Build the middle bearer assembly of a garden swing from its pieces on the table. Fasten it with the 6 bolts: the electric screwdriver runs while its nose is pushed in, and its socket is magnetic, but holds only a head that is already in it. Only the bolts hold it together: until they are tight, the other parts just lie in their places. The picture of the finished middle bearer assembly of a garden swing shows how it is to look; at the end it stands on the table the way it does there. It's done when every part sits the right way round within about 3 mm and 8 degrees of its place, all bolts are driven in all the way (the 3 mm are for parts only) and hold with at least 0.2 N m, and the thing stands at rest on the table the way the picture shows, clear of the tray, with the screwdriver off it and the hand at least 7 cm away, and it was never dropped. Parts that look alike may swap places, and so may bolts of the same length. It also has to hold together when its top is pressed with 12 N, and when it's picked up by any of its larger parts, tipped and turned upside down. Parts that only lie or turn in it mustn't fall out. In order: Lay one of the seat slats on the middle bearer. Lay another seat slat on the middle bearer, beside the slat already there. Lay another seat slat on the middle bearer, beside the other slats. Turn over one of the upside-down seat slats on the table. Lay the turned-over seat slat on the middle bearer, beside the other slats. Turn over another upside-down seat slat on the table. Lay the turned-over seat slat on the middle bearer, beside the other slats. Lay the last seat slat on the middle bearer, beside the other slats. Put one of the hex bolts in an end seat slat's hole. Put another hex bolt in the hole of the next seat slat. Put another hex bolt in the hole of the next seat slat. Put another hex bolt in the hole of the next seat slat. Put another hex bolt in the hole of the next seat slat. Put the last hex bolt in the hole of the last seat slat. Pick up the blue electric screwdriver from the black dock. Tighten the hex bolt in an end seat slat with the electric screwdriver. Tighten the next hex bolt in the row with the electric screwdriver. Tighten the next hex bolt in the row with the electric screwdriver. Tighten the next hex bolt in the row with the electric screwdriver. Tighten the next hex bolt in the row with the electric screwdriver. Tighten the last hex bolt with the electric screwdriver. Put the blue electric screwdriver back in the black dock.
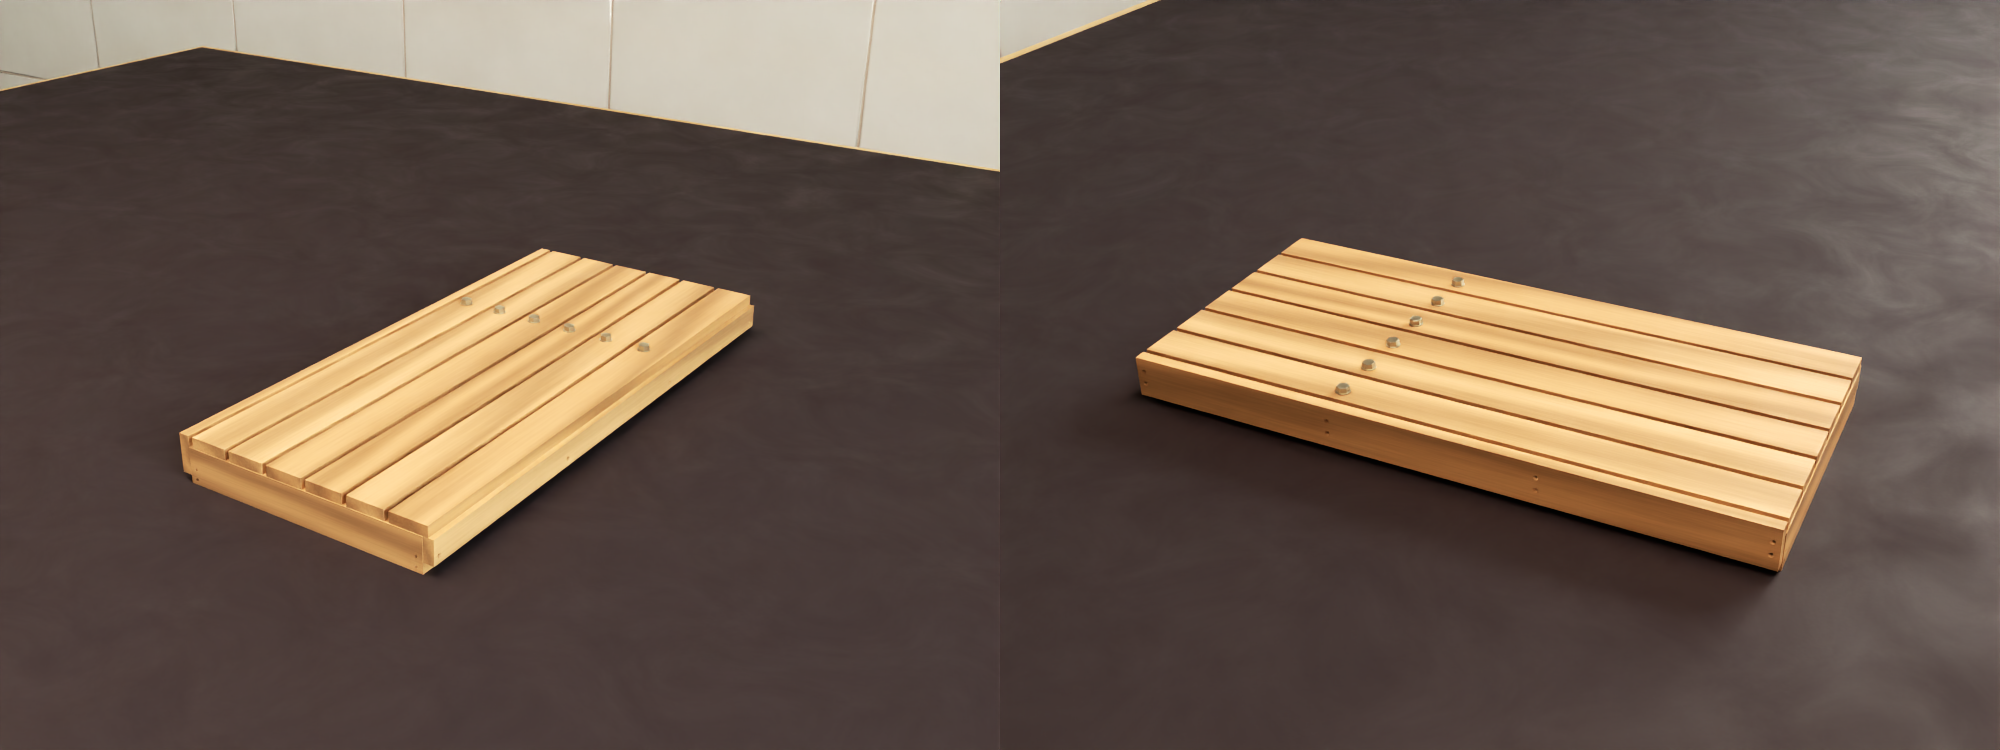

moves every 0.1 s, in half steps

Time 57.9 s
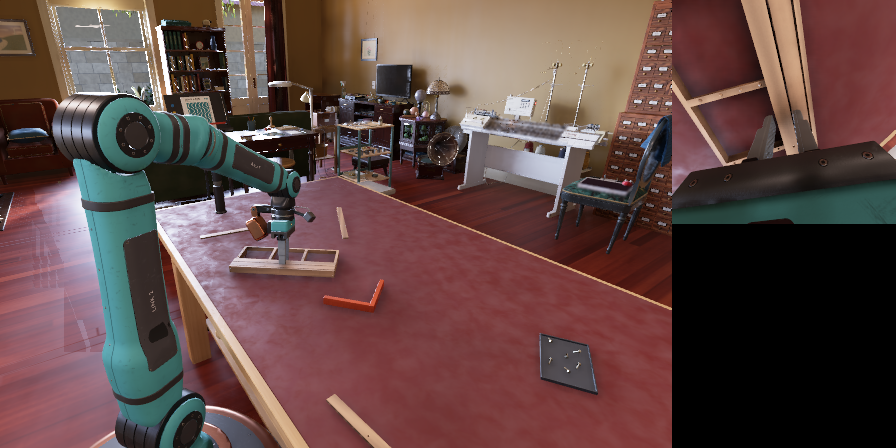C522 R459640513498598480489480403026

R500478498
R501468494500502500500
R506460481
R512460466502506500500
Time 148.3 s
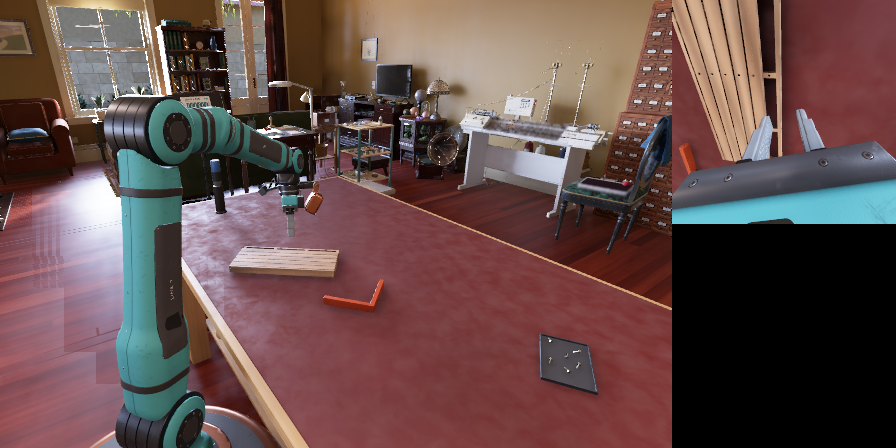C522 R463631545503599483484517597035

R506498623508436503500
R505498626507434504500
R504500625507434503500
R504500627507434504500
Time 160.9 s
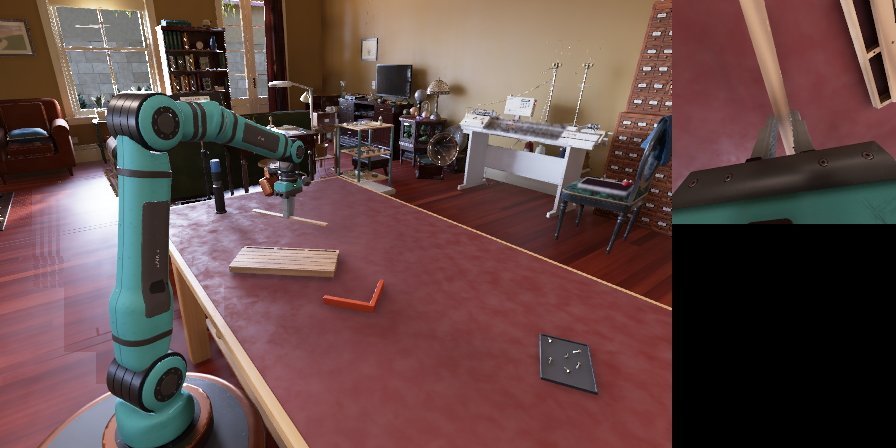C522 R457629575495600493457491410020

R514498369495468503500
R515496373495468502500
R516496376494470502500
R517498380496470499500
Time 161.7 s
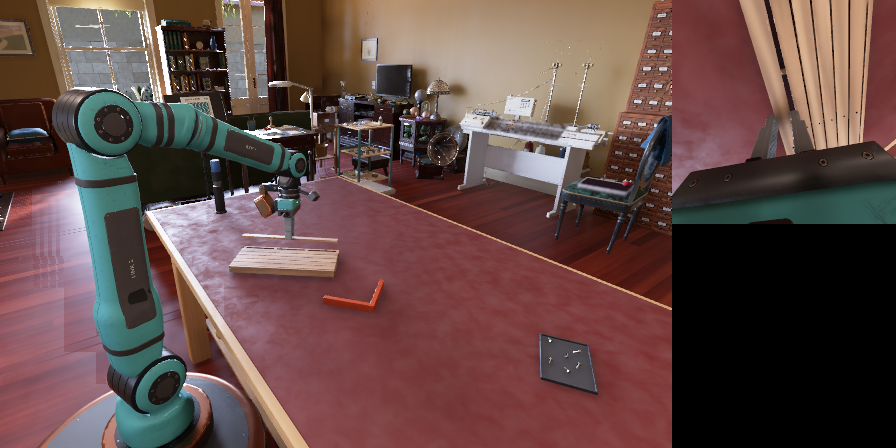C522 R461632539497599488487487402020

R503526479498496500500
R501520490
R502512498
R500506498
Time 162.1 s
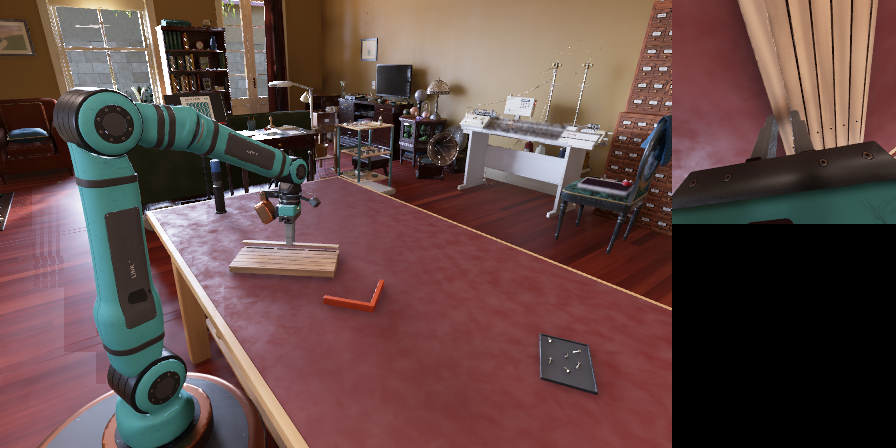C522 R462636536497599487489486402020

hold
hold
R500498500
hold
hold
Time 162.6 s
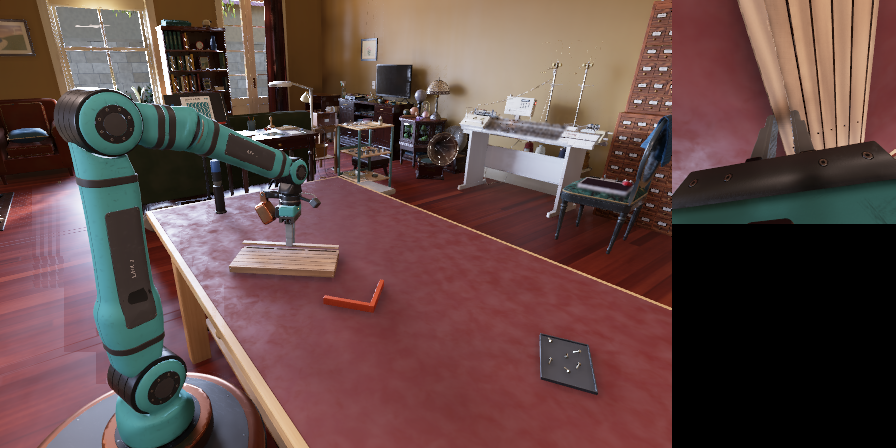C522 R462636536497599487489486402020

hold
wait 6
R498502498
R498506498500500498500
R498512500
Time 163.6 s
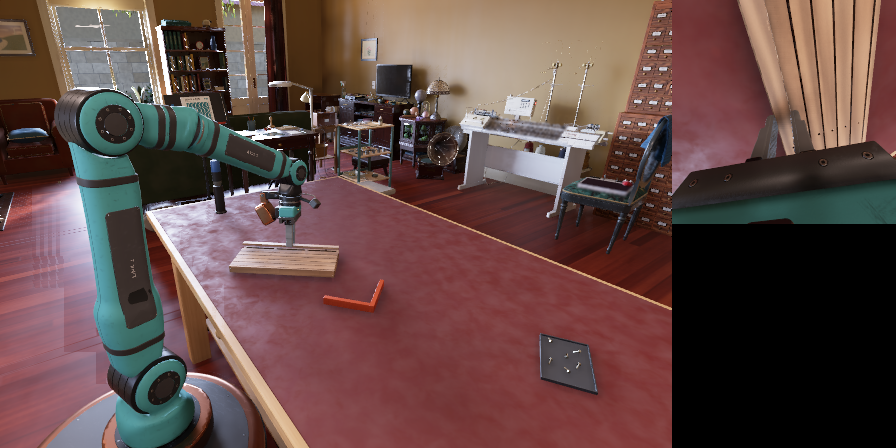C522 R462637536497599487488486402020

R498514500
R500514500
R500510498
hold
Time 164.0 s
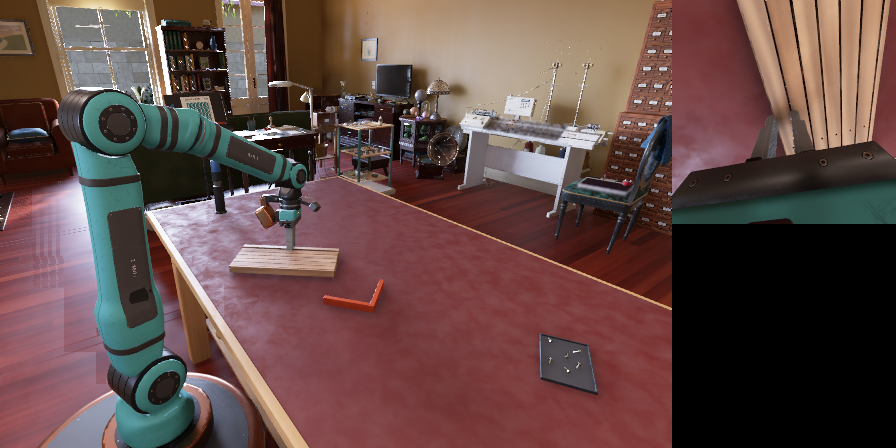C522 R462640536497599486488486402020

hold
hold
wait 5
R500498500500498500506
hold
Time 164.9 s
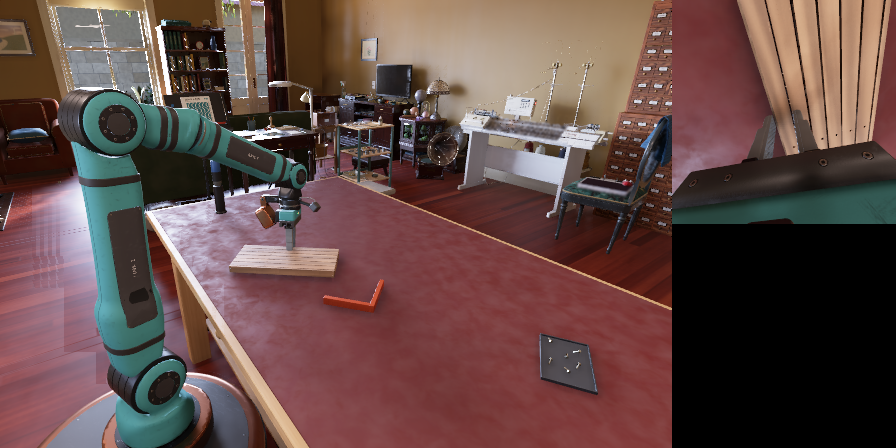C522 R462640536497599486489486402026

hold
R498498498
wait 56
R500492498
R500486498500500498505
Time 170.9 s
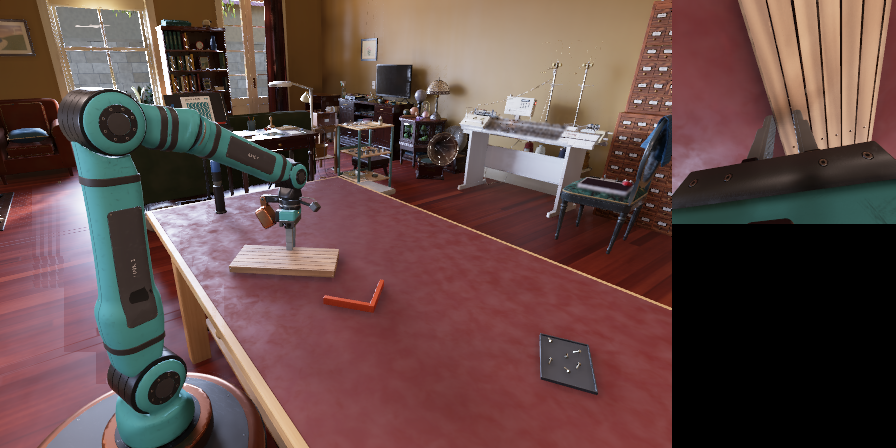C522 R462640536497599486489486402026

R502472498500502498500
R503464494500504500500
R514458484500512500500
R529458470502520500500
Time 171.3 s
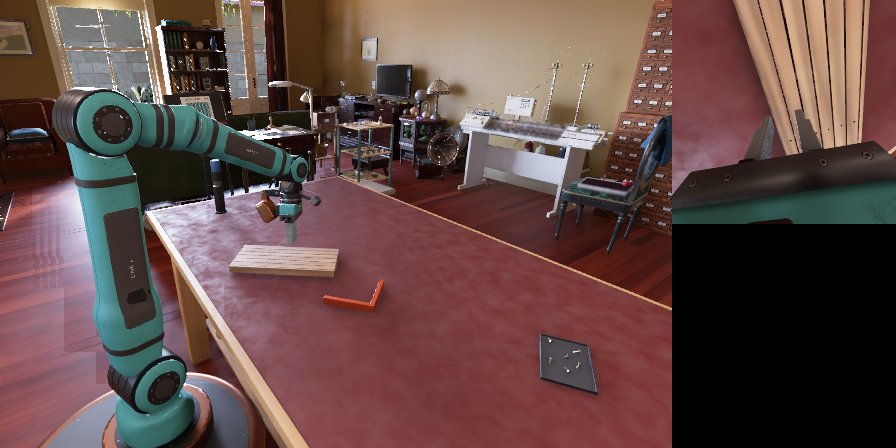C522 R464634535497599487485486402031

R548464455502530500500
R563472443502540500504
R579484432502550500500
R589490425501556498500
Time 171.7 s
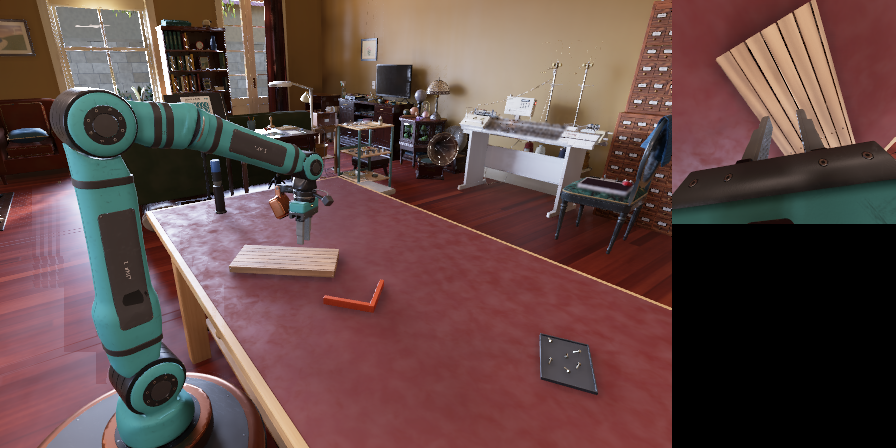C522 R475630525494599489462488409035

R594494420501560497500
R597494419501560497500
R597494420501560497500
R596494418500560497500
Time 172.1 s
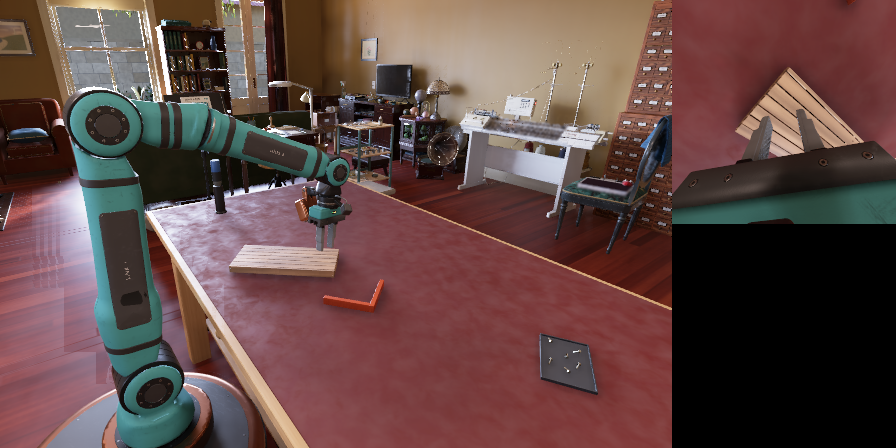C522 R490629513492599493435489425035

R598494417500562497500
R599490417501562496500
R596492418501562496500
R593492419500560496504
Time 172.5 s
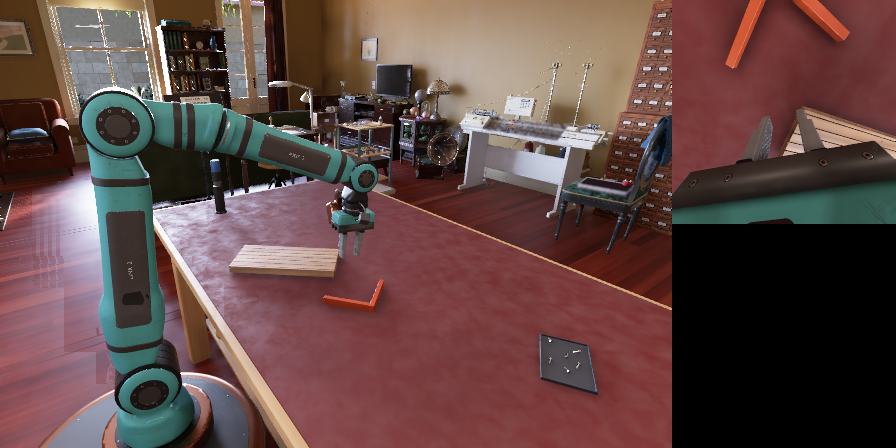C522 R510628497491600498410490458037

R594492418499560497500
R599492417499560497500
R599492415499560496500
R597492416499562496500
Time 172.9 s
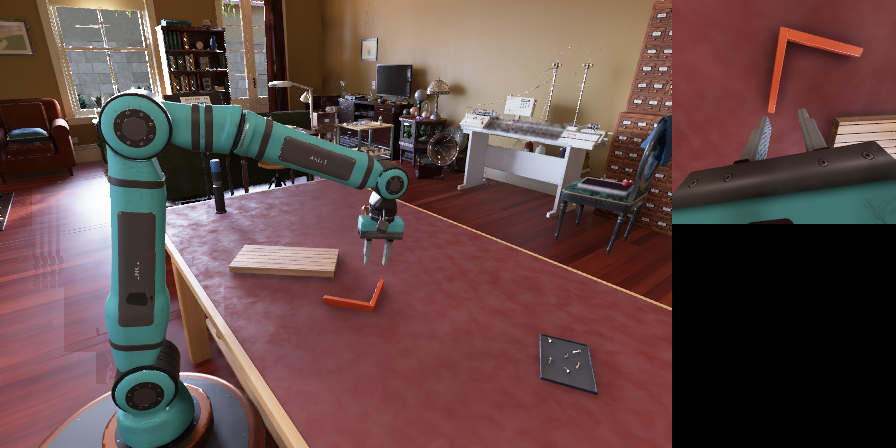C522 R525627485491600501401491488039

R596494417498562496500
R598496418498562496500
R600498418498560496500
R599498416497560496500
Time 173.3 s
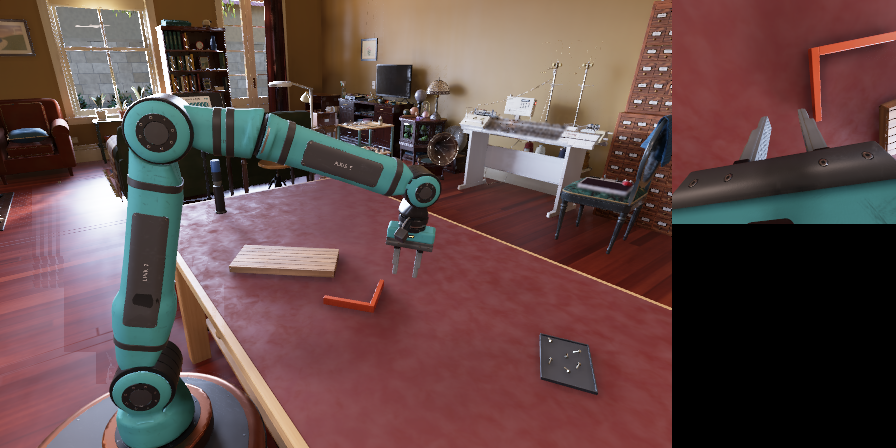C522 R544626469493600503405493530039

R598496416497560497500
R597496416496560495504
R596496417496560495500
R597494417495562496500
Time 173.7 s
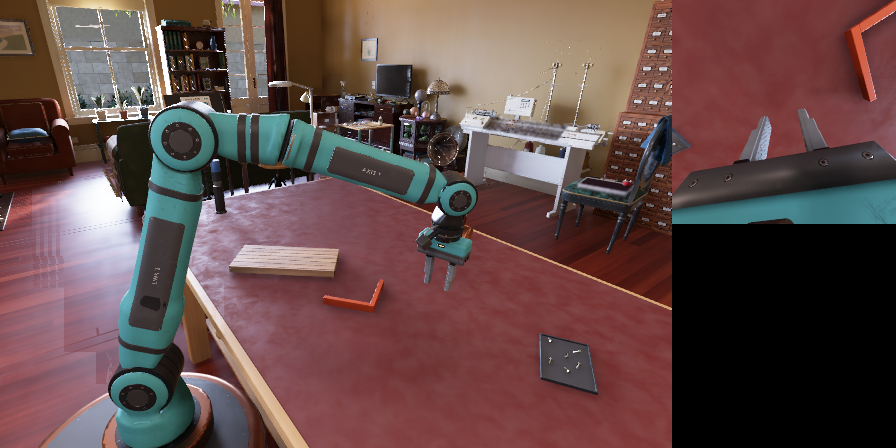C522 R561626454496600504422495562039

R598494417498562497500
R598494417497562497503
R598494417497560497500
R598494414497560498500
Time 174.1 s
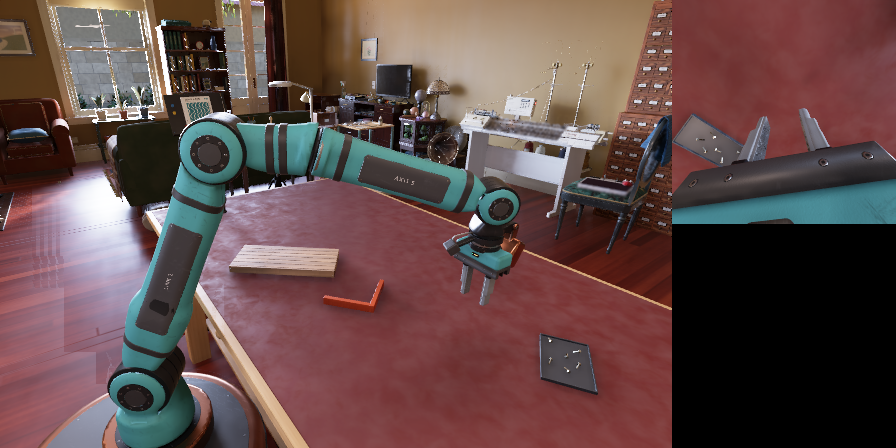C522 R579625440498600504450496586042

R597492413497560498500
R596490412496560498500
R593490415496560498504
R590492419496556499500
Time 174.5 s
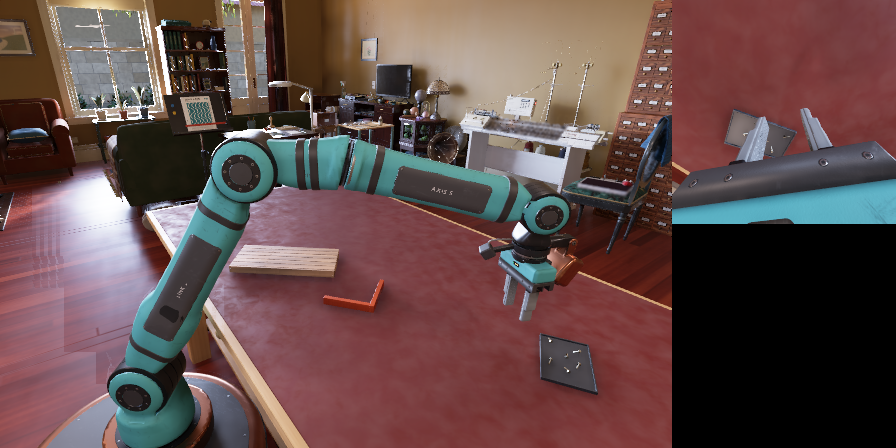C522 R596624425500600503484497599046

R580494429496550499500
R567496444496540500500
R548496462498530498500
R530496475498520498500
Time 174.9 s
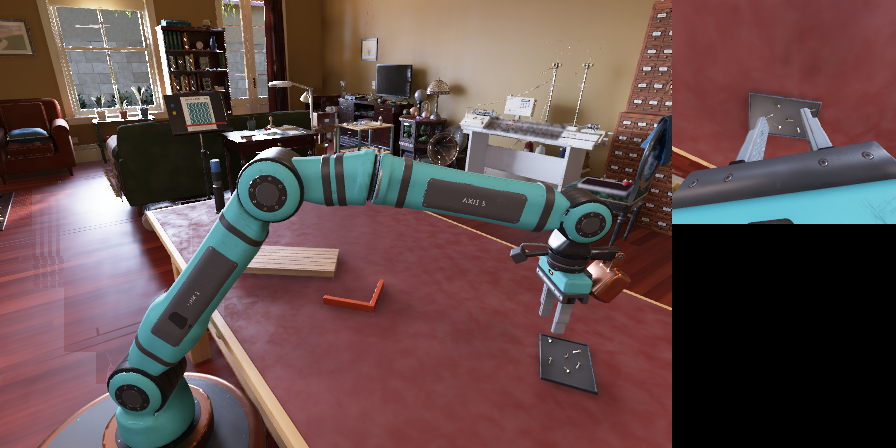C522 R607624415500600501508499600046

R513494487498510498503
hold
R500496498500500500497
hold
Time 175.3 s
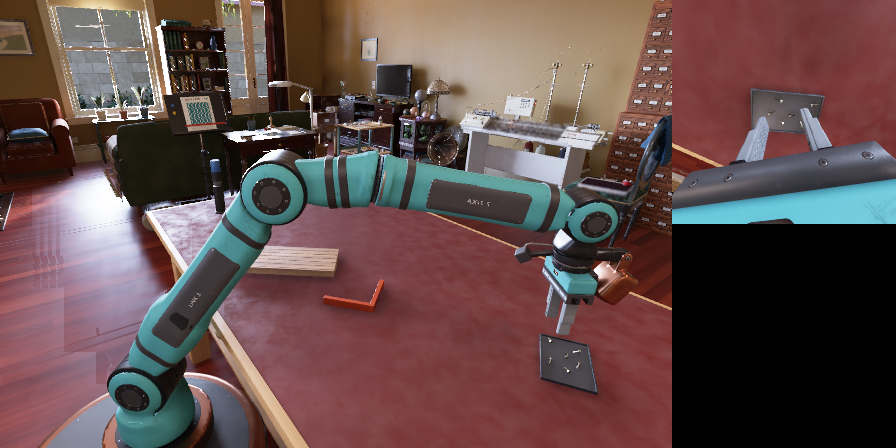C522 R608624414500600501511499599045

hold
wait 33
R500498500500496496500
R502500498499490492497
R506504495500480484500
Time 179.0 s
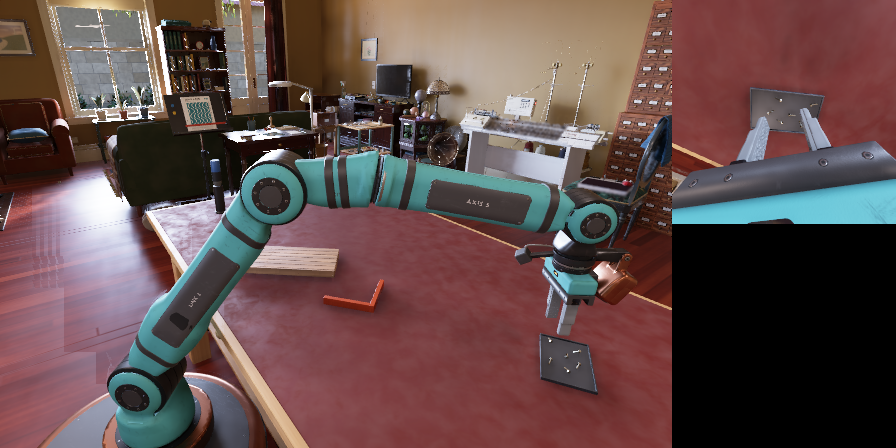C522 R609624414502600500508499600041

R509508493500470476497
R514512493502458466500
R518514492504448458497
R520516493509442454500
